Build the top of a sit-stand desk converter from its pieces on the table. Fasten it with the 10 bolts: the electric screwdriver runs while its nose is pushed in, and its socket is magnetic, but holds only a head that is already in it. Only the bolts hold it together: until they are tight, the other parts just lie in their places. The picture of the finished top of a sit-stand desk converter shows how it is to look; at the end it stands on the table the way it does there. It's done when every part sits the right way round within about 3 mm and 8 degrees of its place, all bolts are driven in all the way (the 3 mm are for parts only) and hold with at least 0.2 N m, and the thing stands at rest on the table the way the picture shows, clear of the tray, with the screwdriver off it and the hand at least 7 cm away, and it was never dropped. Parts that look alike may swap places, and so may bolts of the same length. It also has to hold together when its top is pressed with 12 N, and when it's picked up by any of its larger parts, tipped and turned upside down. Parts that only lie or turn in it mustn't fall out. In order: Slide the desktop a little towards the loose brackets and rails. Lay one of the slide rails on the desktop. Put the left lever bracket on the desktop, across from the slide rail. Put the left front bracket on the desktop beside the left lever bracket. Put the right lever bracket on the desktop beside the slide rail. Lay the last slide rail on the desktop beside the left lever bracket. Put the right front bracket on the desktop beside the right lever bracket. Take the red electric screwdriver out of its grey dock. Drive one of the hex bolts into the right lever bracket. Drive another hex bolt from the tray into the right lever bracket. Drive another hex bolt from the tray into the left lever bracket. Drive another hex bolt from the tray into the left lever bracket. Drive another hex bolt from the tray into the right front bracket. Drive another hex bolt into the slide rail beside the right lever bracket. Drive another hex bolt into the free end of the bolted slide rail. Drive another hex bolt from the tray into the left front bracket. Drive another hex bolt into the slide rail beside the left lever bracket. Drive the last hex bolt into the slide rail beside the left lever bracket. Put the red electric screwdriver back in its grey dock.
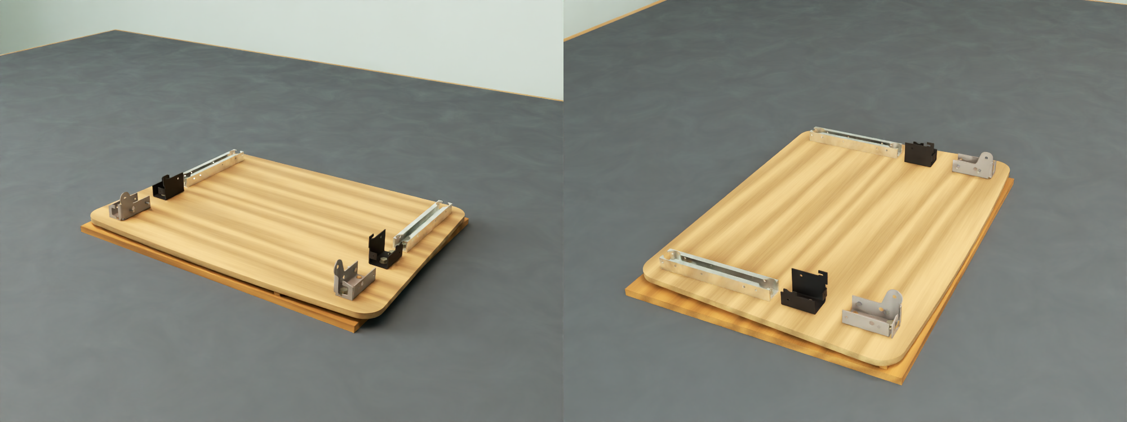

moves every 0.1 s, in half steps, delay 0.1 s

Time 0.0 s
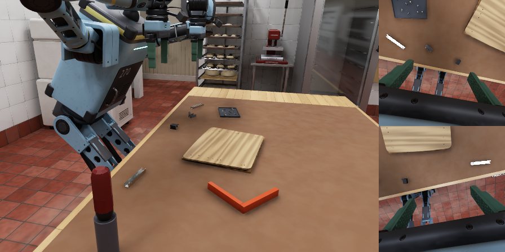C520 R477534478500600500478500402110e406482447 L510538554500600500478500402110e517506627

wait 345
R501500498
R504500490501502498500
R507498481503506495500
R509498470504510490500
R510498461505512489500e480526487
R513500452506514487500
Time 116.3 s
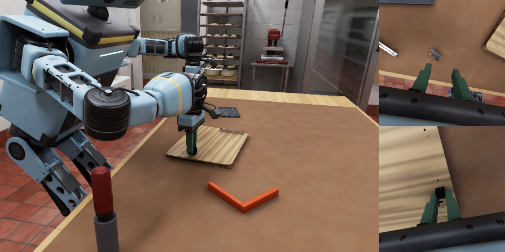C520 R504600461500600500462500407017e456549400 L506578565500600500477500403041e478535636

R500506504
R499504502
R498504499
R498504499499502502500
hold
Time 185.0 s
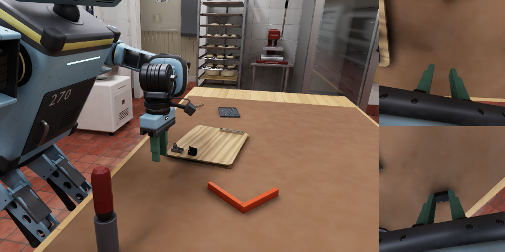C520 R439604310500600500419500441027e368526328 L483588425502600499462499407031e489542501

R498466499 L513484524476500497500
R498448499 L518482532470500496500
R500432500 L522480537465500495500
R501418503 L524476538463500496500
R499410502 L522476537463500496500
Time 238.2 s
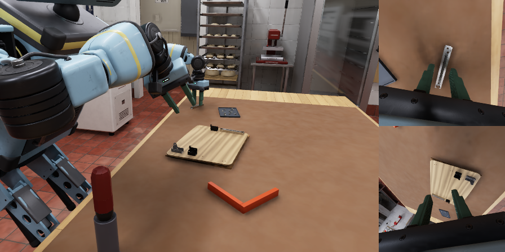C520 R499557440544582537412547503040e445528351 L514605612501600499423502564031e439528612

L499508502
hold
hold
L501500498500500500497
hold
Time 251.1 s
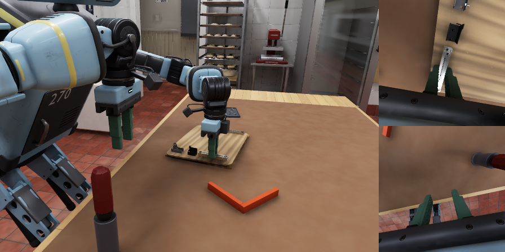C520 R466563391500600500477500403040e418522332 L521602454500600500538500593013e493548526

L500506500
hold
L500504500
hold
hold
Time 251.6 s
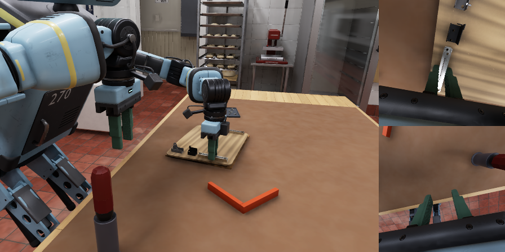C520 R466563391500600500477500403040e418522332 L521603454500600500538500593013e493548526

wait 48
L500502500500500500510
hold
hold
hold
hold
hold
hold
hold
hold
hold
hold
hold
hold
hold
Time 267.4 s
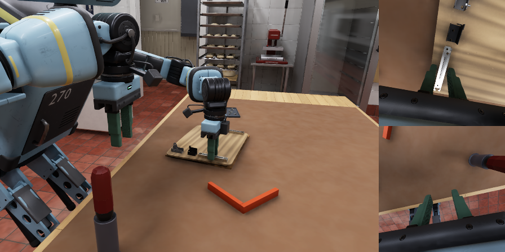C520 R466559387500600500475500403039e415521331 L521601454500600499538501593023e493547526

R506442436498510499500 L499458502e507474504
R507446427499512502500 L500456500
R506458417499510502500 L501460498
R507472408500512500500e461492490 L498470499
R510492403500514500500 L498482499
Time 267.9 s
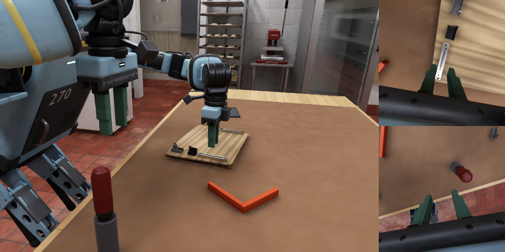C520 R468547368500600500467500406039e408519329 L521591454500600499538500593023e495542527

R508508402500514500500
R508522402498512499500
R508528402498512499500
R507538404497512501500
R510548407497512501500
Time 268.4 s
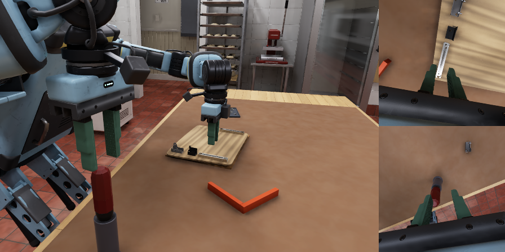C520 R470552339500600500455500411039e398521327 L521589454500600499538501593023e495541527

R509560412498512499500
R506568417498510499500
R504574428498510499500
R504580437500510500500
R504588444500508500500
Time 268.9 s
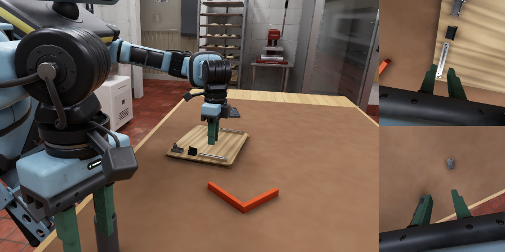C520 R472568319499600500446500416039e396525327 L521589454500600499538500593023e495541527

R504590451498506499500e504514500
R503584460498504499500
R503572472499504497500
R503560483
R502546492
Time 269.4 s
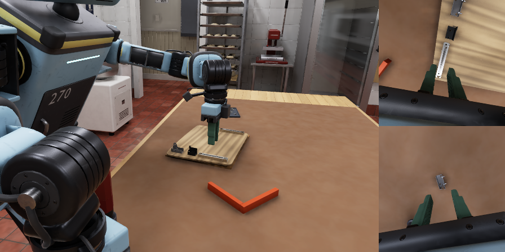C520 R472590307500600500442500418039e398529327 L521589454500600499538500593023e495541527

R501530498
R500516500 L500500500
R500506500
hold
hold
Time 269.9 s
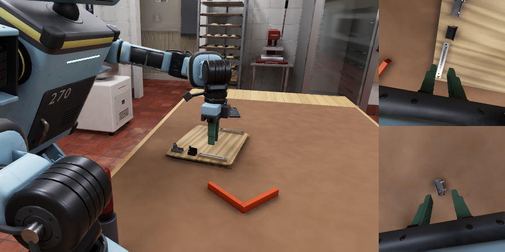C520 R472596307500600500442500418039e399532327 L521589454500600500538500593023e495541527

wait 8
R500502500
R500506500499500502500
R502512501
R503520499499498502500
R503526499499496502500
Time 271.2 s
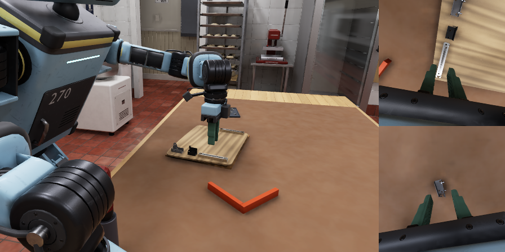C520 R473598307499600499442499418039e399532327 L521589454500600500538500593023e495541526

R502530501
R500530500500498500500
R500526500
R499518502
R500510500
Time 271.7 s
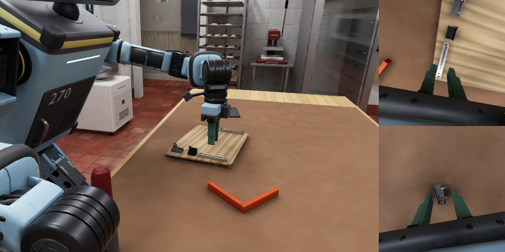C520 R473605307499600499444498417039e401534328 L521589454500600500538500593023e495541526

R500506500
hold
hold
R500500500500500500497
hold
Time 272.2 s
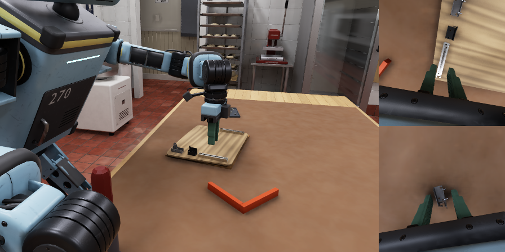C520 R473606307499600499444498417039e401535328 L521589454500600500538500593023e495541527

R500500500500500500497
hold
R500500500500500500497
hold
R500500500500500500497
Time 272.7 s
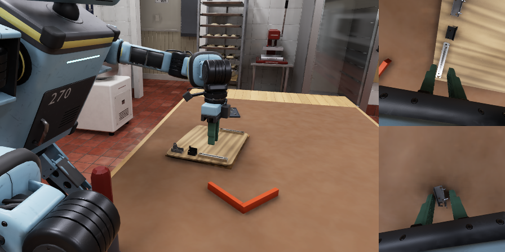C520 R473606307499600499444498417030e401535328 L521589454500600500538500593023e495541527

hold
R500500500500500500497
hold
R500500500500500500497
hold
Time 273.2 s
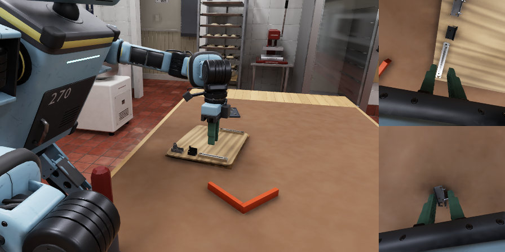C520 R473606307499600499444498417022e401535328 L521589454500600500538500593023e495541527

R500500500500500500497
hold
R500500500500500500497
R500500500500500500497
R500500500500500500497
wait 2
R500500500500500500497
hold
R500498500
R500496500
R500488500
R500474500
R500458500
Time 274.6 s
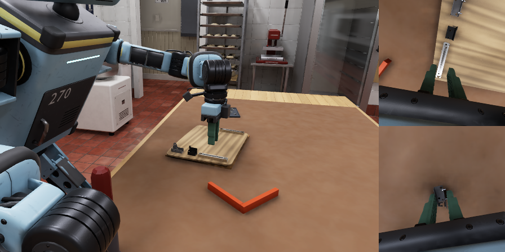C520 R473605307499600499444498417021e401535328 L521589454500600500538500593023e495541527

R500444500e495478497
R498434499
R499422497
R498416499
R499410497
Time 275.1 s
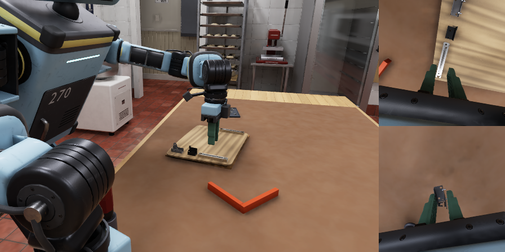C520 R473589307499600499444499417021e399530327 L521589454500600500538500593023e495541527

R499410497
R502412501
R501414503
R502412501e517470503
R503418499 Le502502501
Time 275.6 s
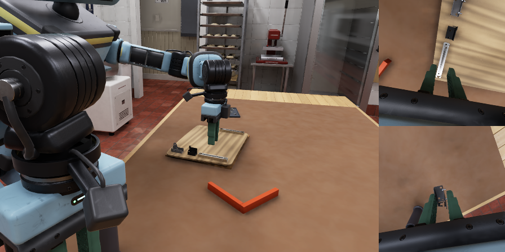C520 R473564307499600499444499417021e400524327 L521589454500600500538500593023e495541526

R500432500e516476505
R497454501 Le502504501
R501470503e506484501
R499492502 Le502510501
R503492499500500500500e502490501
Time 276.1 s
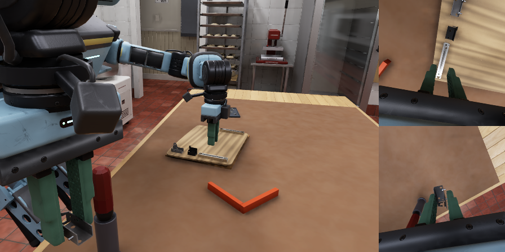C520 R472549307498600499444498417021e404519328 L520590454500600500538500593023e494541527

Le502508501
Re497492501
L499506502e502508501
Re497494501
Le500508500
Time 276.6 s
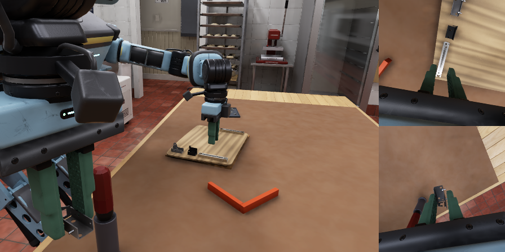C520 R473547307499600499444499417021e404519328 L521588454500600499538501593023e495540527

R500496500
hold
hold
B500501500
B500504500
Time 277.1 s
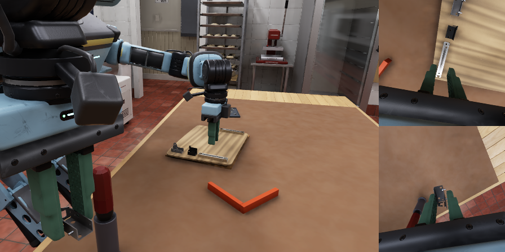C520 R473548307498600499444498417021e404519328 L521589454500600499538501593023e495541526

B500508500
B500512500
B500516500
B500520500
B500523500
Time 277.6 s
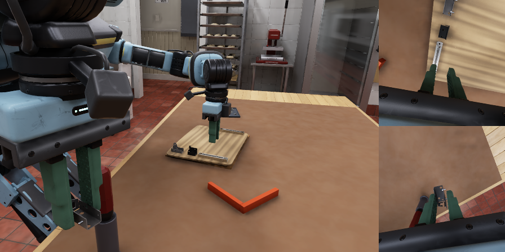C520 R474548312498600499444499417021e405519333 L522589459500600500538500593023e496541531

B500526500
B500529500
B500532500
B500534500
B500535500
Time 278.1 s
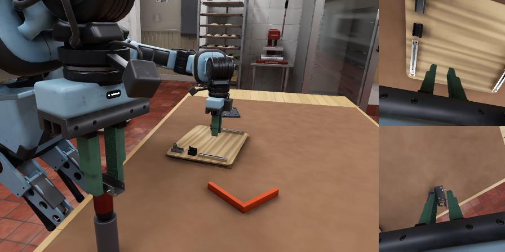C520 R477548328498600499444498417021e410519352 L526589475500600500538500593023e500541550

B500536500
B501537500
B501538500
B500538500
B500537500
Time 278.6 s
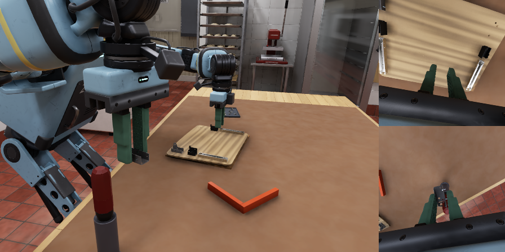C520 R482548346498600499444498417021e413519367 L530589493500600500538500593023e504541566

B500536500
B500535500
B500533501
B500530501
B500527500
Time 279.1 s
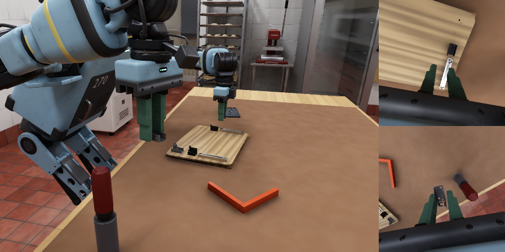C520 R486548365498600499444498417021e418519387 L534589513500600499538501593023e508541585

B500525500
B500522500
B500518500
B500514500
B500510500
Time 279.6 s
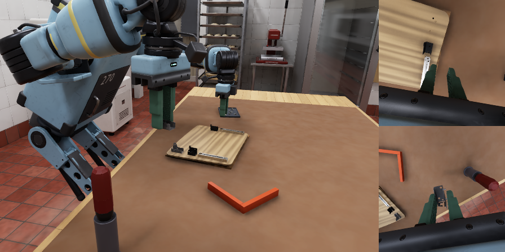C520 R489547378498600499444498417021e421519399 L537589525500600499538501593023e511541598

B500506500
hold
hold
hold
hold
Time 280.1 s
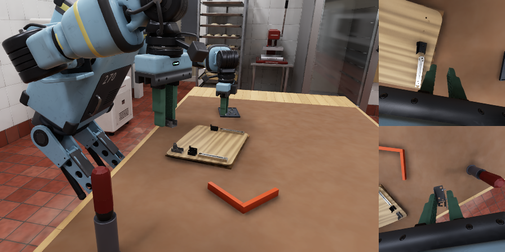C520 R490548381498600499444498417021e421519402 L538589528500600499538501593023e512541601

hold
hold
hold
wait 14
R503502511 L499500502500496500500
R506506525 L499498506500490500500
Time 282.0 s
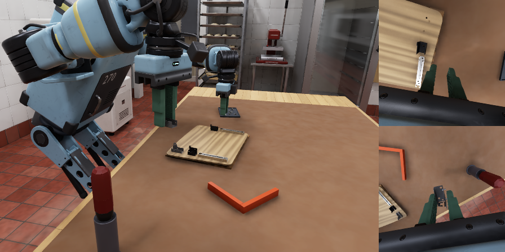C520 R490548381498600499444498417021e421519402 L538589528500600500538500593023e512541601

R508514545500498500500 L497498512500484500500
R511520563 L494498517500476500500
R514524581500496500500 L492498521500470500500
R517526595 L492496525500466500500
R517528599503496499500 L491496527500464500500
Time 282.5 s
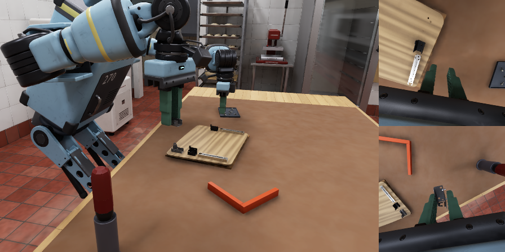C520 R492552395498600499446498416021e421521402 L537589532500600499520500598023e512542605

R515528598503496499500e512504503 L491496527500462500500
R515530598500496500500 L491496527502462501500
R518530600500496500500 L491496527502462501500
R519530599503496499500 L489498526499464502500
R521526595503496499500e541504513 L491496527500464500500
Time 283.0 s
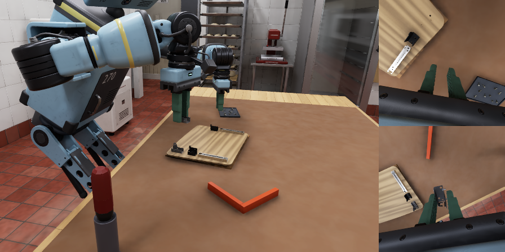C520 R497560422499600498449498414021e426524403 L534588539500600500484500599023e511543612

R518528598500496500500 L489496526500464500500
R517528599500496500500 L489496526500462500500
R517528599503496499500 L489496529502462501500
R518528598501496498500 L489496529502464501500
R516528597500496500500e560508532 L489496529499464502500
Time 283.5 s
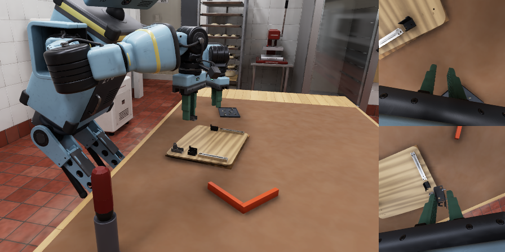C520 R502568449499600499452499412021e439526408 L531586547501600500450500587023e509545620

R516530597500496500500 L491496527499464502500e497498528
R518528598501496498500 L491496527500462500500e498478529
R519526596501496498500 L491492523500462500500
R516532597502496501500 L490496524502464501500e496490526
R518532598502496501500 L491496527500464500500
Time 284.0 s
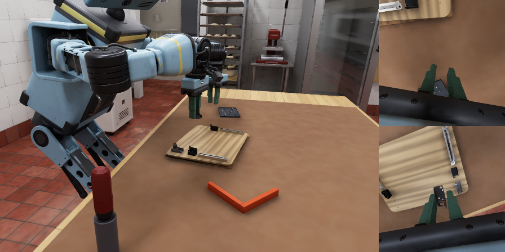C520 R507576476500600499455499411021e456529419 L528585554500600500423501564023e508543628

R518530598501494498500 L491494527500462500500
R518528598 L491494527500462500500
R518528598501496498500e551512574 L491494527500464500500
R520528597500496500500 L491496527502464501500
R516530589500496500500 L491496527502464501500
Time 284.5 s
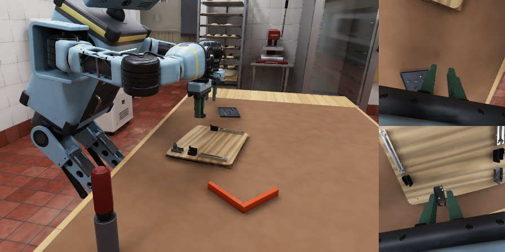C520 R513585506500600499459499409021e474535442 L526583562501600500405501530023e506543636

R511536577 L489496529500464500500
R509532557501498498500 L491494527500462500500
R507528539 L492496525499462502500
R503522518 L492498525499464502500
R501516505 L492498525500464500500
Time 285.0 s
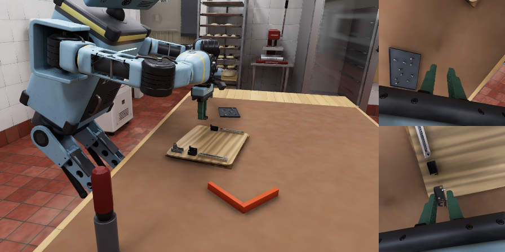C520 R515593522500600499461499408021e479539454 L523582569500600500400500498023e503543642

R500508500e501498498 L492496525500464500500
R500504500 L492496525500462500500e490494524
L491496527502462501500
L492494528500464500500
L491494527500464500500
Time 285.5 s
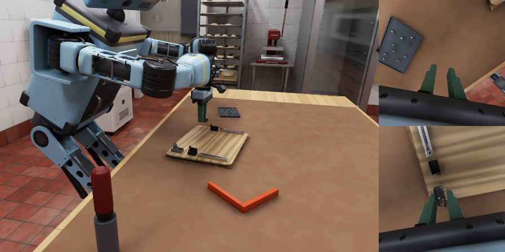C520 R515595523500600500461500408021e479540454 L521581576500600500407500463023e500543649

L491496527500462500500
L491496527500462500500
L491496527500464500500
L489496529502464501500
L489498529502464501500
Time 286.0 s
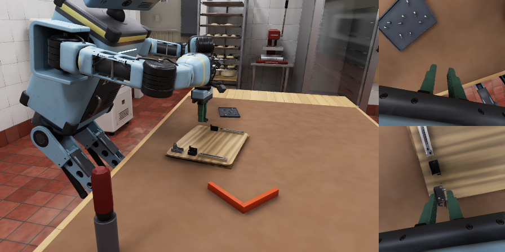C520 R515595523500600500461500408021e479540454 L518580584501600500426501433023e495542656

L489498526500462500500
L490496524500462500500
L491496527499464502500
L489496529499464502500
L490496524500466500500
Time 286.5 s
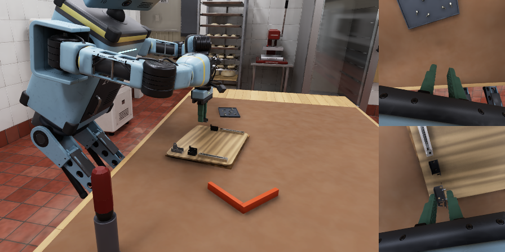C520 R515595522500600500461500408021e479540454 L515579591500600500454500411023e490541662

L493496519500472500500e485488517
L496498514500480500500
L496498510500486500500
L497500505
L499500502500498500500
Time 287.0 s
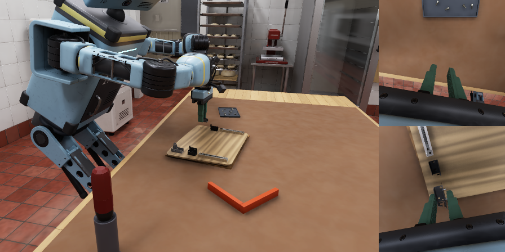C520 R515595522500600500461500408021e479540454 L513578596500600500476500403023e486539667

hold
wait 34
R500504500500498500500
R497508501
R497514501
R498518499
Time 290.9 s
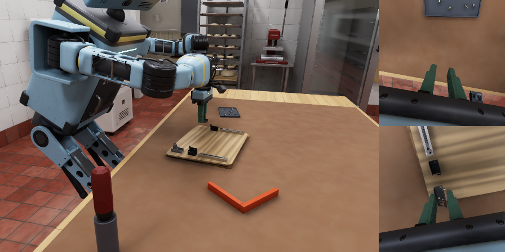C520 R515596523500600500462500407021e479540454 L513578596500600500477500403023e486539667

R498520499501498498500
R497520501
R499514502
R502508501
hold
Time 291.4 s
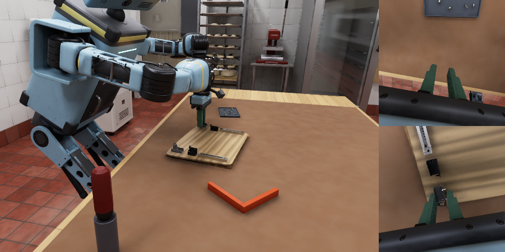C520 R515600523501600500463500407021e479543454 L513578596500600500477500403023e486539667

hold
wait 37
R500502500
R499504502
R499506502
R500506500
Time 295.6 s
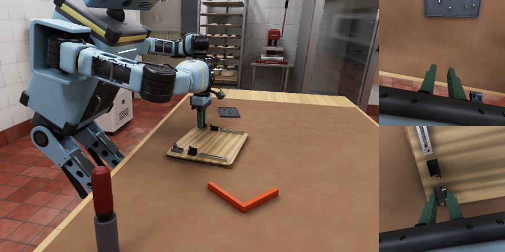C520 R515601523501600500463500407021e479543454 L513578596500600500477500403023e486539667

R500506500
R500506500
hold
R500504500
hold
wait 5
